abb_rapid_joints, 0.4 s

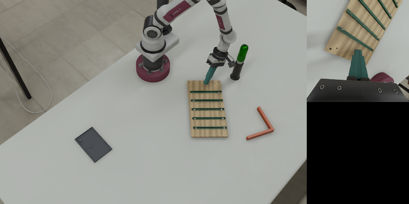R joints -39 36 123 -47 50 -109, 262 98 50, 3 -46 -89, -28 -86 43, 0. Camera 769 -769 1345, -39 39 -83, 71 71 0
MoveAbsJ [-39.4,35.7,122.8,-46.5,50.5,-109.0], vmax, fine, tool0;
g_MoveTo 0.0;

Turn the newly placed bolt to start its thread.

MoveAbsJ [-22.3,32.6,120.3,-15.4,35.2,-156.9], vmax, fine, tool0;
